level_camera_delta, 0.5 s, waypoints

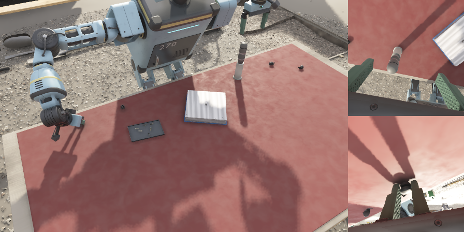R -425 892 878, 14 77 62, -97 0 22, 19. L 362 582 1176, 0 100 0, -88 0 -48, 110. Base. Camera 909, 0 70 72, 100 -1 0

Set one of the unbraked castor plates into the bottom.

R531438511498489488498 L500500500 B500500500
